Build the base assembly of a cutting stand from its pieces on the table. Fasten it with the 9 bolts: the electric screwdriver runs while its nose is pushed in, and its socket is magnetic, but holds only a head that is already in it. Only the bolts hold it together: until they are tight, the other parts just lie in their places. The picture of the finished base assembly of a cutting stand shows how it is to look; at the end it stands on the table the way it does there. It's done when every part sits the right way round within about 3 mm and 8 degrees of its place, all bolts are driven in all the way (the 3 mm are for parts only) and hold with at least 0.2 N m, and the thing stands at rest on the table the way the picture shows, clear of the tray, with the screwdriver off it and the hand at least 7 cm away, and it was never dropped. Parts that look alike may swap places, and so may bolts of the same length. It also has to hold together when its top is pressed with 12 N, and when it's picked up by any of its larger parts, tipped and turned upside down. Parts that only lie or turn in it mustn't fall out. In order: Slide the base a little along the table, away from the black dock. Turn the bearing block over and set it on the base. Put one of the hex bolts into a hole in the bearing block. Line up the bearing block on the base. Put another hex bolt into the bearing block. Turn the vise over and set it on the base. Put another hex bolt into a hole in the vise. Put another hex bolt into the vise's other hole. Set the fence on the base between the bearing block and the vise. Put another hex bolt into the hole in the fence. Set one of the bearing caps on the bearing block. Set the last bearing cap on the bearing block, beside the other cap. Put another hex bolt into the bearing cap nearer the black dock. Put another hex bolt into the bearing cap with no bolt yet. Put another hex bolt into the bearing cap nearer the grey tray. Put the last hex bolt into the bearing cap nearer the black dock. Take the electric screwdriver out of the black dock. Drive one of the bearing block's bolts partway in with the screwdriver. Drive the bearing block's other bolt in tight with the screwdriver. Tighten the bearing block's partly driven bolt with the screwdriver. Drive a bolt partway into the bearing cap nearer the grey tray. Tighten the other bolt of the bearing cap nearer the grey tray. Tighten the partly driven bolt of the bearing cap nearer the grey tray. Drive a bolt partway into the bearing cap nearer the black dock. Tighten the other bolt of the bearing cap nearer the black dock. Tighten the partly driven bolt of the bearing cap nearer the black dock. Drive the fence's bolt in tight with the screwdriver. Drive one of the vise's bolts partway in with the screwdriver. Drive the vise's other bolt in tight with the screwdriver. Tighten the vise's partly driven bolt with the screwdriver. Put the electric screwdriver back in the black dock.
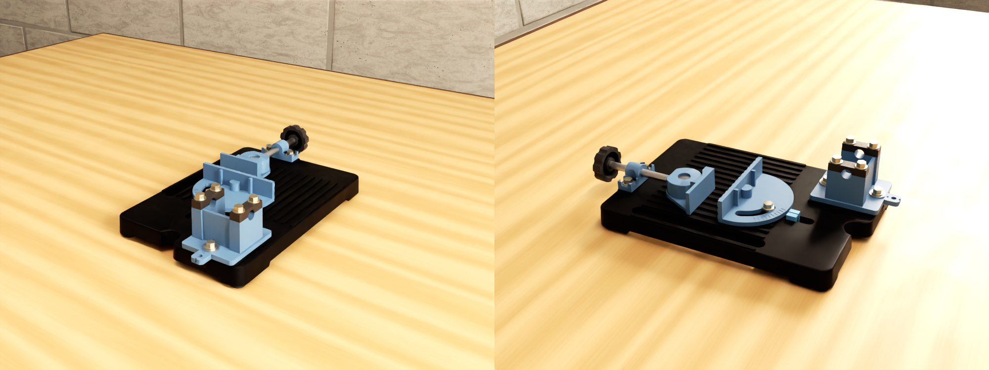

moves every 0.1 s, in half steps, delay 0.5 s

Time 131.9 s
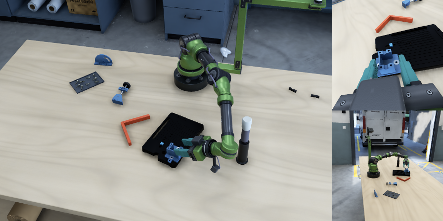C544 R496803513425547547555503584059e540753561

R432492573487506488500
R432490573487506490500
R430488573487506490500
R431488575488508487500
R431490575488508487500
